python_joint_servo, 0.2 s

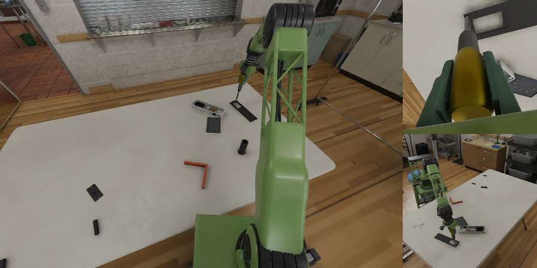R joints 6 50 70 11 60 47, 1037 -55 181, 1 18 -98, -85 -51 -10, 34. Torso joints 587. Base. Head 2 48. Camera 19 197 747, 67 2 -74, 3 -100 0
arm.servo_j([0.097, 0.876, 1.230, 0.193, 1.055, 0.827])
arm.gripper.move(0.034)
torso.move(0.587)
base.move(0.000, 0.000, 0.000)
head.move(0.034, 0.836)

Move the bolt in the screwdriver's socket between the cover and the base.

arm.servo_j([0.084, 0.895, 1.159, 0.149, 1.145, 0.875])
arm.gripper.move(0.000)
